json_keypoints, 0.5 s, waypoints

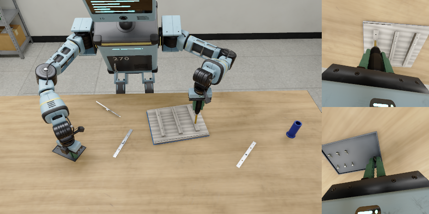R 644 -280 775, 0 0 -100, 45 89 0, 8. L 471 365 922, 0 1 -100, -1 -100 -1, 29. Base. Camera 1349 127 1871, -68 3 -73, 5 100 0
{"right": {"points": [643.5, -280.2, 895.0, 637.5, -292.8, 775.0, 650.0, -267.7, 775.0]}, "left": {"points": [471.5, 364.6, 1042.0, 471.0, 340.7, 921.9, 471.3, 390.1, 922.2]}, "base": [0.0, 0.0, 0.000]}

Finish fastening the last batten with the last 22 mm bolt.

{"right": {"points": [643.3, -280.4, 901.0, 637.4, -293.2, 781.0, 650.2, -267.2, 781.1]}, "left": {"points": [470.1, 354.6, 1077.0, 470.6, 345.2, 957.0, 470.7, 365.6, 957.1]}, "base": [0.0, 0.1, 0.000]}
